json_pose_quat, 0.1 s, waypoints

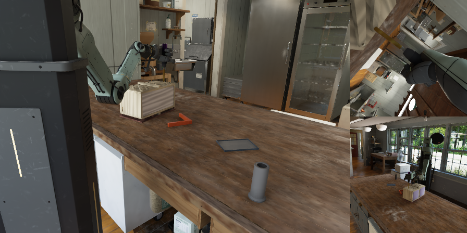R 778 -365 315, 9 -99 -7, 99 10 -6, 0, tips 44 76 123, 27 50 77, 7 48 77, -13 45 71. Base. Camera -622 -312 425, 95 -3 -32, -3 -100 2
{"arm": {"position": [0.778, -0.365, 0.315], "rotation": [0.490, 0.478, 0.555, -0.473], "gripper": 0.000, "thumb": [0.044, 0.076, 0.123], "index": [0.027, 0.050, 0.077], "middle": [0.007, 0.048, 0.077], "ring": [-0.013, 0.045, 0.071]}, "base": [0.000, 0.000, 0.000]}

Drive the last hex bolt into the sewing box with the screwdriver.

{"arm": {"position": [0.778, -0.366, 0.310], "rotation": [0.493, 0.474, 0.549, -0.481], "thumb": [0.043, 0.079, 0.121], "index": [0.028, 0.057, 0.070], "middle": [0.007, 0.050, 0.075], "ring": [-0.014, 0.046, 0.070]}}
